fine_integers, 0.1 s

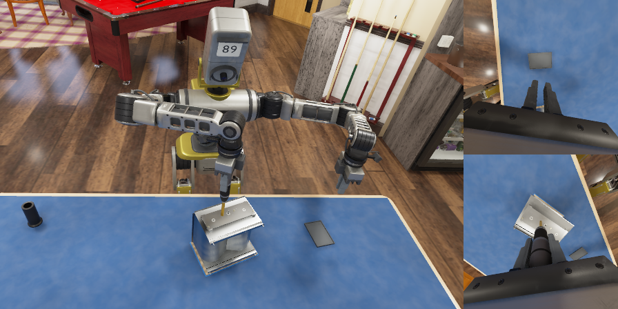R 433 -31 1097, 1 1 -100, -89 45 0, 30. L 417 383 1022, 0 0 -100, 98 -20 0, 13. Base. Camera 1080 -210 1759, -74 21 -63, 19 98 11
43255,-3087,109705,-16446,26617,70,2987,41708,38329,102226,24323,19848,-19,1322,0,0,0

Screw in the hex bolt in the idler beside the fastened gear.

43278,-3125,109029,-16464,26698,67,1988,41767,38346,102185,24328,19854,-32,1322,-7,-7,-4
